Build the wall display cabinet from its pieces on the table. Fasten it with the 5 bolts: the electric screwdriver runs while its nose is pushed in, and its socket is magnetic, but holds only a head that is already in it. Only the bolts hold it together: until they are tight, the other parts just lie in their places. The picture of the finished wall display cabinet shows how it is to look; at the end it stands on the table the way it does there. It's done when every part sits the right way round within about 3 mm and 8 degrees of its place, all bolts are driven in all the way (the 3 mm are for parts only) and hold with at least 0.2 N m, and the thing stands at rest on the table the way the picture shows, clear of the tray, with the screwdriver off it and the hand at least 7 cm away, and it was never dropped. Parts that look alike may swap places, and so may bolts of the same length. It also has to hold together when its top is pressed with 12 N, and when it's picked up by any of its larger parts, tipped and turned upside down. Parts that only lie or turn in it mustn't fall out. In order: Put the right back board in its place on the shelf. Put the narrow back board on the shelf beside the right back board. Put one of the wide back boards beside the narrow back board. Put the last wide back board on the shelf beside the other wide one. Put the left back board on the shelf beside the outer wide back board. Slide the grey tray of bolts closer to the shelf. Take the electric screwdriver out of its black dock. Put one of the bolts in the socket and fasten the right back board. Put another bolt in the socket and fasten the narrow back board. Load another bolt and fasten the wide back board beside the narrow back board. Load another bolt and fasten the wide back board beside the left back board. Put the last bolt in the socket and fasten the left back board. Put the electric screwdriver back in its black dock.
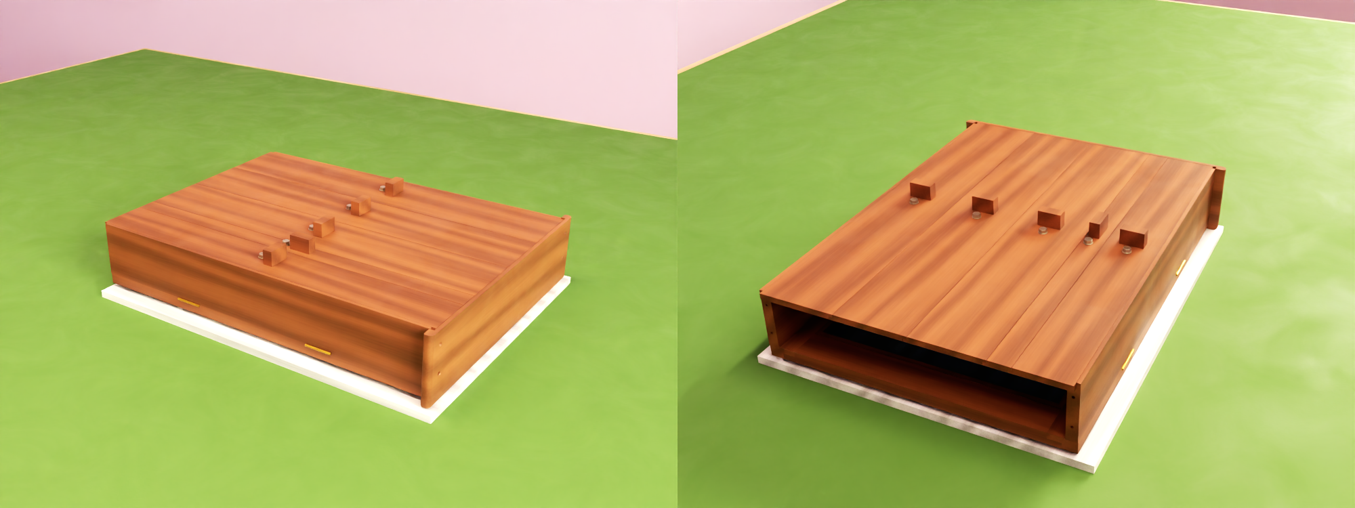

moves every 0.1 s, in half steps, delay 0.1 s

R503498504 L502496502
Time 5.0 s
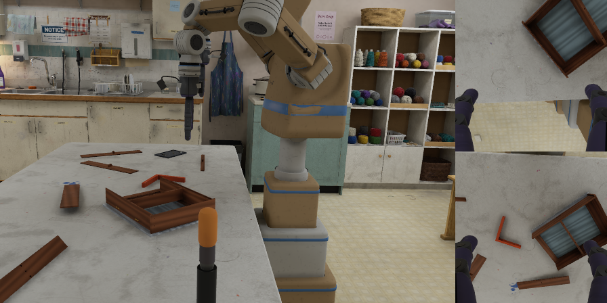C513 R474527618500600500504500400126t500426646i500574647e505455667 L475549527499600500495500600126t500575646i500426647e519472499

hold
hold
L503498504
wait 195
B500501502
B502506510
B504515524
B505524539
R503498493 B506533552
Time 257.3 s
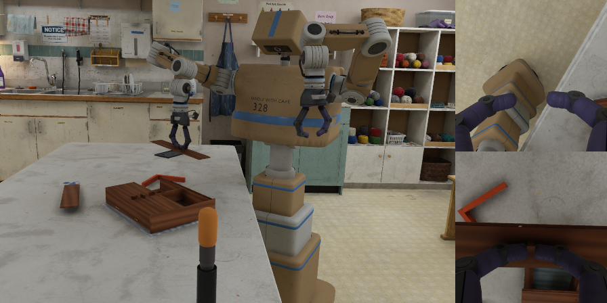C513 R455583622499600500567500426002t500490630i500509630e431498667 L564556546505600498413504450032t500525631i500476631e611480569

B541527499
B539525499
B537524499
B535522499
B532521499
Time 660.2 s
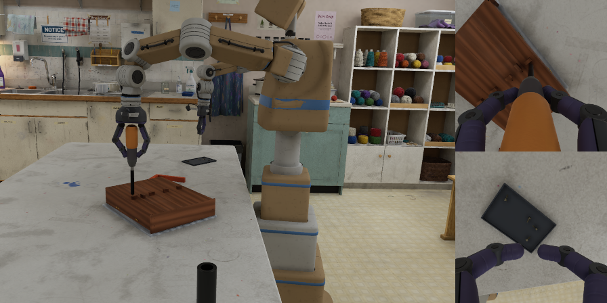C513 R470590742493600501519500598014t500484630i500515631e518504761 L426573555499600499400499494023t500520646i500480645e479487541

L504502499
L504502499
L504504501
L504504501
L504504501
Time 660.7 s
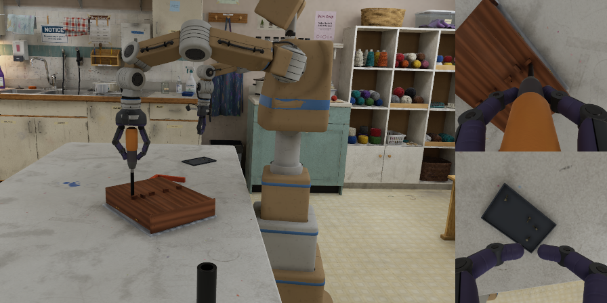C513 R470590741493600501519500598014t500484630i500515631e518504761 L426575555499600499400499493023t500520646i500480645e479488541

L504504499
L502494500
hold
L504496499
hold
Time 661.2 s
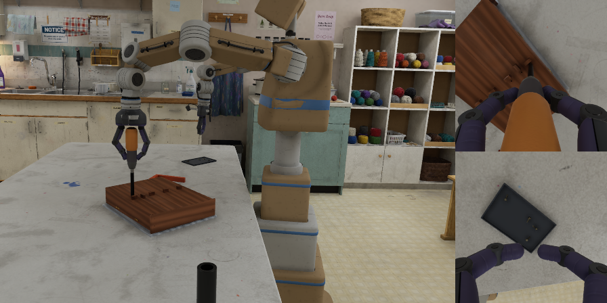C513 R470590742494600501519500598014t500484630i500515631e518504761 L426575555499600499400499494023t500520646i500480645e478488541

hold
L504496499
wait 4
L504500499
L504502499
L504504499
L504504499
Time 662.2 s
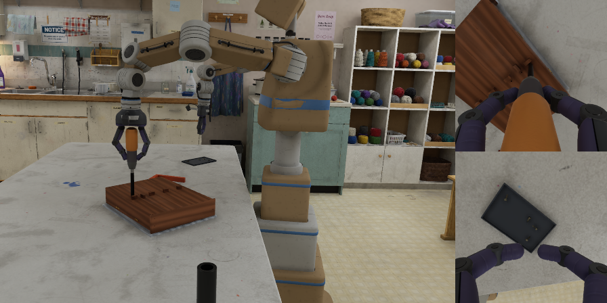C513 R470590742493600501519500598014t500484630i500515631e518504761 L426576555499600499400499494023t500520646i500480645e478488541

L504504499
hold
hold
L504504497
hold
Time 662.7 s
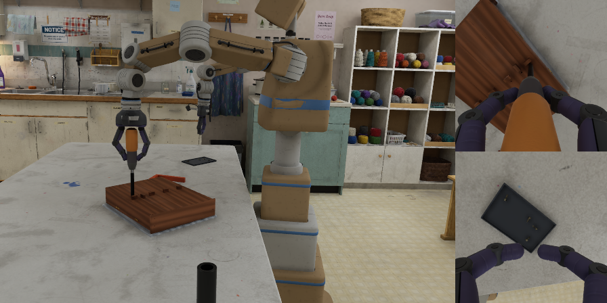C513 R470590742493600501519500598014t500484630i500515631e518504761 L426576555499600499400499494023t500520645i500480645e478489541

hold
hold
hold
hold
hold
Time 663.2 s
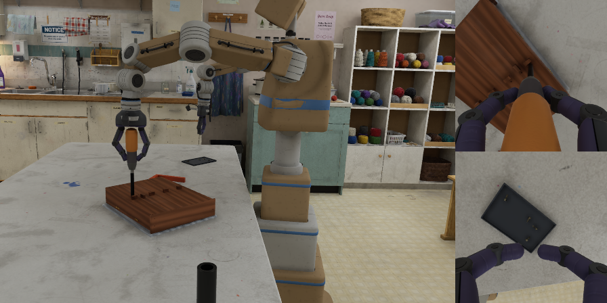C513 R470590742493600501519500598014t500484630i500515631e518504761 L426576555499600499400499494023t500520645i500480645e478489541

Le496520503
hold
L506504497
hold
L504506499
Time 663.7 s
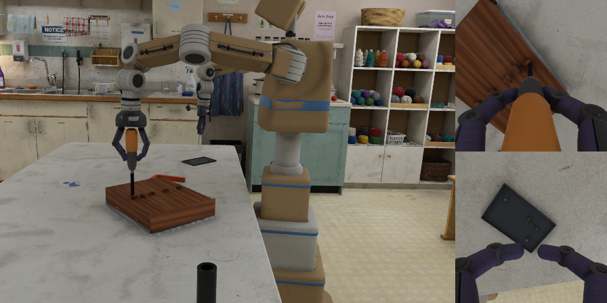C513 R470590742493600501519500598014t500484630i500515631e518505761 L426576555499600499400499494023t500520645i500480645e478491541

L504510497
L506512497
L506512497
L504512497
L504514497
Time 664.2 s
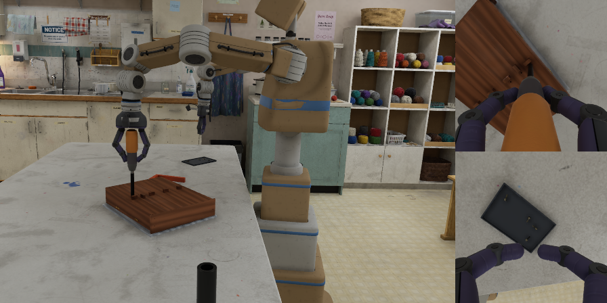C513 R470590742493600501519500598014t500484630i500515631e518505761 L426577555499600499400499494023t500519645i500480645e478491541

hold
L506516497
hold
Lt500471486i500539479
hold
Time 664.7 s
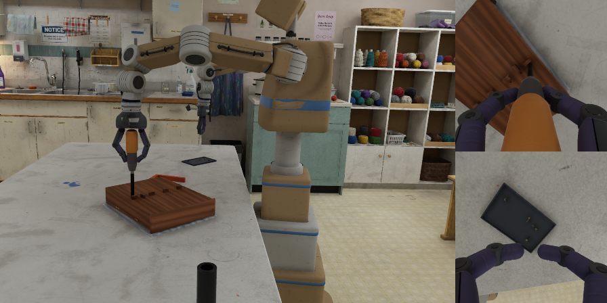C513 R470590742493600501519500598014t500484630i500515631e518505761 L426577556499600498400499493023t500519645i500480645e478492541

hold
L506516497
hold
hold
hold
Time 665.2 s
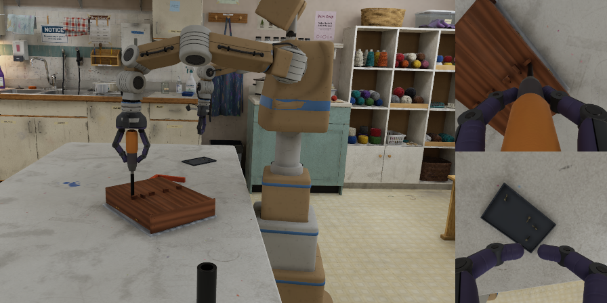C513 R470590742493600501519500598014t500484630i500515631e518505760 L426578556499600498400499493023t500519645i500479645e478492541

hold
L505516495
hold
L506516497
hold
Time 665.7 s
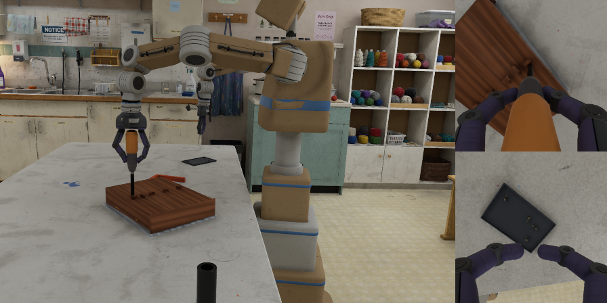C513 R470590742493600501519500598014t500484630i500515631e518505760 L426578555499600498400499494023t500519645i500479645e478492541

hold
hold
L506516497
hold
hold
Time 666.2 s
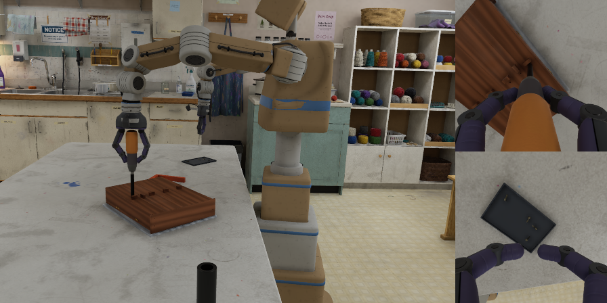C513 R470590742493600501519500598014t500484630i500515631e518505760 L426578555499600498400499493023t500519645i500479645e478492541

hold
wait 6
Le494540501
hold
hold
hold
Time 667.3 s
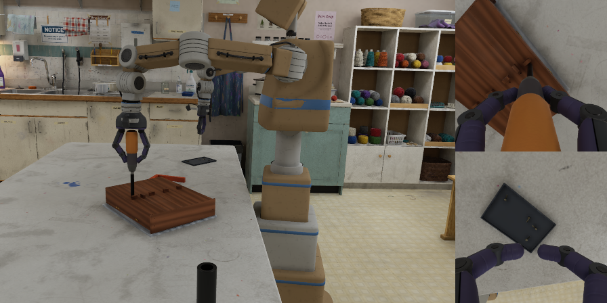C513 R470590742493600501519500598014t500484630i500515631e518504760 L426578556499600498400499493023t500519645i500479645e477496541

hold
hold
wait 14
R501518496 L506512497
R501550494 L505506495
R499574494 L503492495e499490506
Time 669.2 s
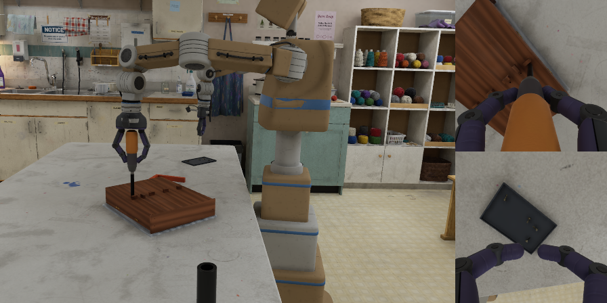C513 R470593741494600501519500598014t500484630i500515631e518505760 L426578555499600498400499494023t500519645i500479645e477496541

R499582494 L503476495
R499576494 L506454497502500500500e503462508
R503566495 L506430499t500471485i500540478e506446511
R504546497 L506418499e507438519
R502526500 L506416499
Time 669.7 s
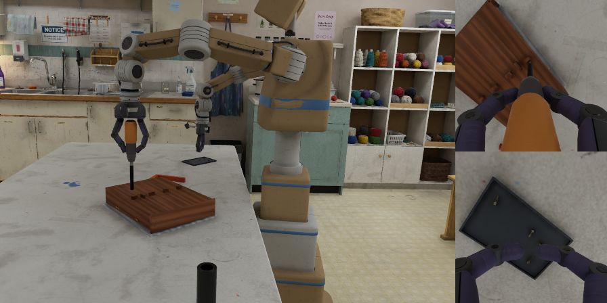C513 R469613740494600501519500598014t500484630i500515631e515516756 L426567555499600500400499494024t500519645i500479645e479488541

R502512498 L506436499
hold
L504494499
hold
L506496499
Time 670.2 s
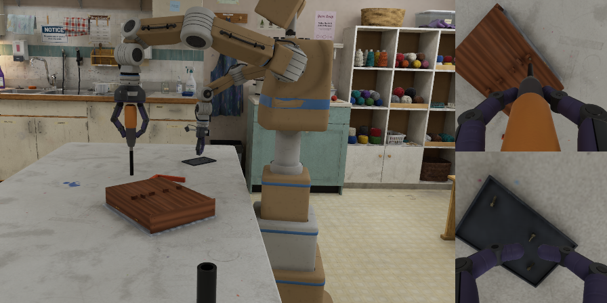C513 R469616740494600501519500598014t500484630i500515631e514518755 L426558555499600499400499494024t500519645i500479645e480480543

hold
hold
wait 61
R502498500
R502510500
R502522500500504500500
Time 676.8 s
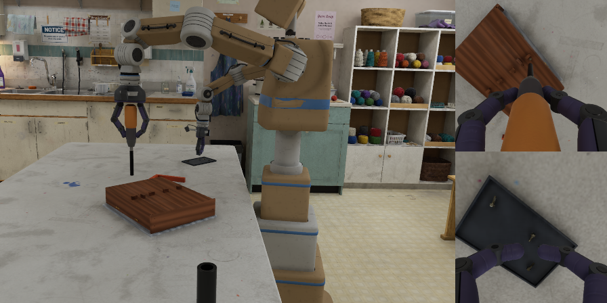C513 R469616740493600501519500598014t500484630i500515631e514518755 L426558555499600499400499494024t500519645i500479645e480479543

R502526500500506500500
R500524500
R502514502500502500500
R502504502
hold
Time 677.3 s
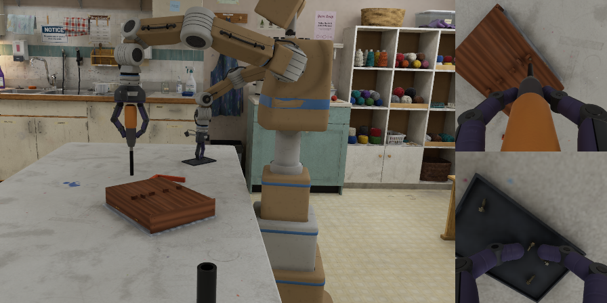C513 R469622740494600501522500598014t500484630i500515631e513522752 L426558555499600499400499494024t500519645i500479645e480480543

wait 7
R504500499
R504504499
R502506500
R502506500
R504496499
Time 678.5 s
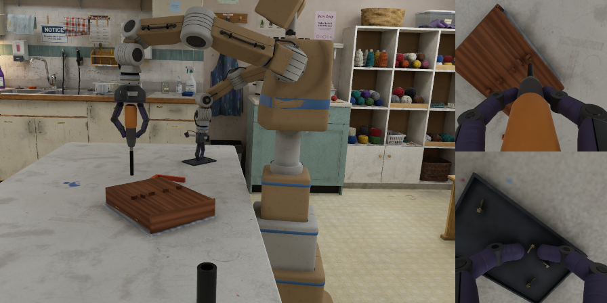C513 R469623740494600501522500598013t500485630i500514630e513522752 L426558555499600499400499494024t500519645i500479645e480479543

hold
R502496500
hold
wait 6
R502500500t500506500i500495500
R504502499
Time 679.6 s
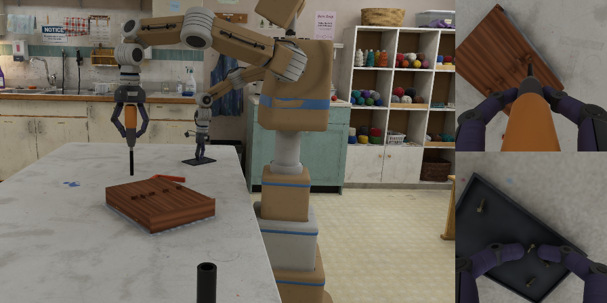C513 R469623740494600501522500598014t500484630i500515631e513522752 L426558555499600499400499494024t500519645i500479645e480479543

R504504499t500505500i500495500
Rt500503500i500495500
Rt500503501i500496501
Ri500496501
R504502499t500503501i500497501
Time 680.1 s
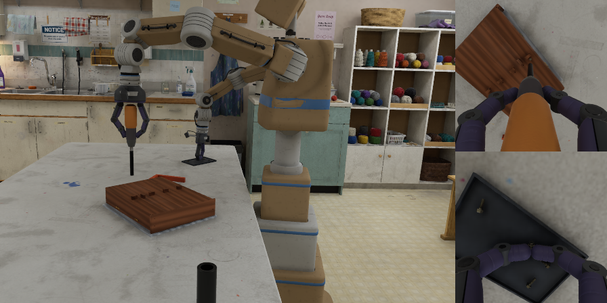C513 R469624740494600501522500598000t500492629i500507630e513523752 L426558555499600499400499494024t500519645i500479645e480480543

Rt500501499i500496498
Ri500496497
Rt500502498i500494497
Ri500495498
Rt500503499i500494498
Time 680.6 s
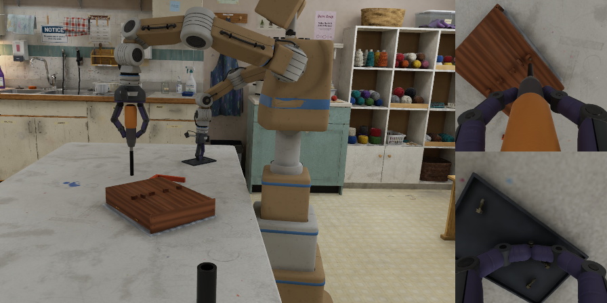C513 R469624740494600501522500598000t500492629i500506629e513523752 L426558555499600499400499494024t500519645i500479645e480480543

hold
Rt500504498i500493497
Rt500505498i500492496
Ri500491496
Rt500506497i500490495
Lt500472486
Ri500489494
Rt500507496i500488493
hold
R504500499t500508495i500487492
R506496499
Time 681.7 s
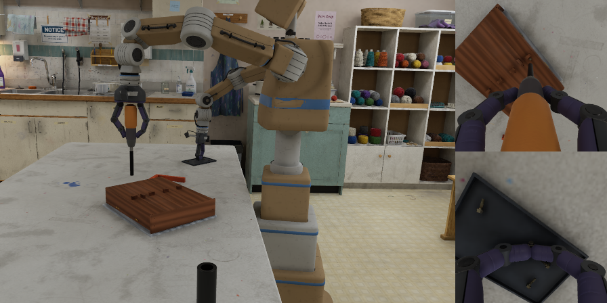C513 R469624740494600501522500598000t500493629i500506630e513523752 L426558555499600499400499494024t500519645i500479645e480480543

R506490499
R504486497t500507496i500488493
R502478498t500506497i500489494
R500470500t500505497i500490494
R500466500i500491494
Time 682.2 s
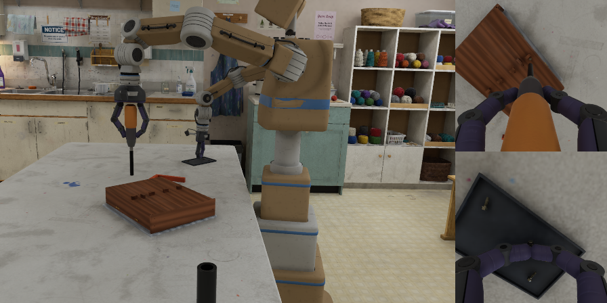C513 R469621740494600501522500598000t500493629i500506630e513521753 L426558555499600499400499494024t500519645i500479645e480479543

R504468499
R504478499i500492495
R504488499
Rt500504497
hold
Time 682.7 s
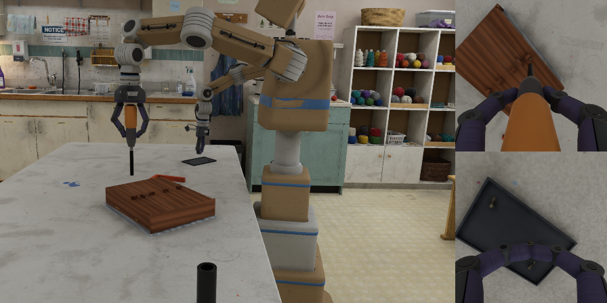C513 R469615740494600501522500598000t500493630i500506630e514518755 L426558555499600499400499494024t500519645i500479645e480479543

hold
hold
hold
Ri500493495
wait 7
R502498500500500502500
Rt500504498
hold
R504496499 Li500540477
hold
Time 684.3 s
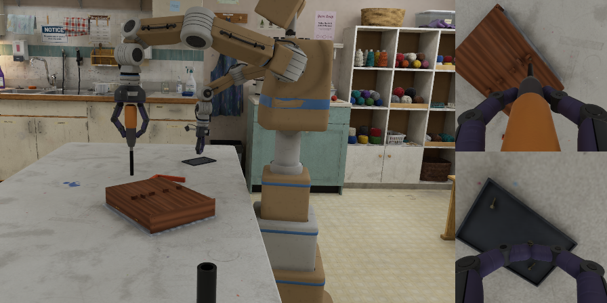C513 R469615740493600501522500598000t500493630i500506630e514518755 L426558555499600499400499494024t500519645i500479645e480479543

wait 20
Ri500492495
hold
hold
hold
hold
hold
hold
hold
hold
hold
hold
hold
hold
hold
hold
hold
hold
hold
hold
hold
R502494500500502500500 L504492501
R502484498500506500500 L509478505
R503474493500510500500 L514464512e506472511
R504466489500518500500 L520452523e512458512
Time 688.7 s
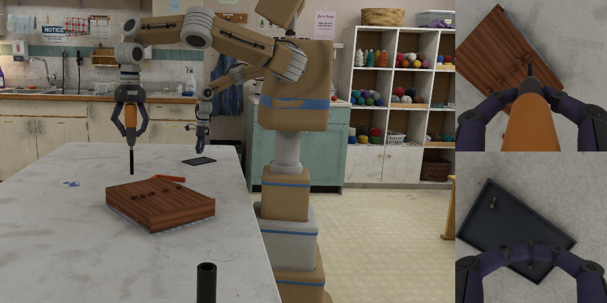C513 R469615740493600501523500597000t500493630i500506630e515517755 L426557555499600499400499494024t500519645i500479645e481479543

R504462489500526500500 L525448533e517454516
R504464489500534498500 L531458544
R503466491500538498500 L534468551e510472515
R501466492500538500500 L535478559502500500500e511474517
R501466494502538500500 L541488567
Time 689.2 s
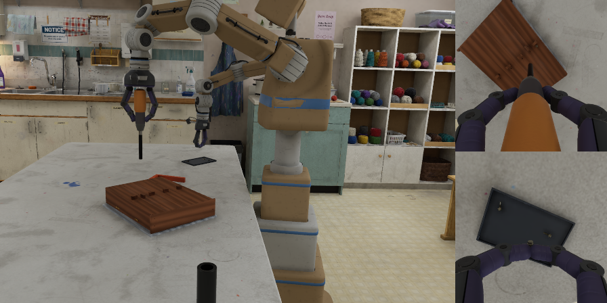C513 R469606737494600503547500588000t500493630i500506630e515514756 L432546565499600499400499494024t500519645i500479645e485468544

R503466493500540500500 L545498570
R503464491500540500500e487480492 L544500572
R505466491500540498500e484470490 L542502574e496490529
R502468490500538498500e482466487 L542498573e500482536
R502472484500540500500e481466485 L544496574
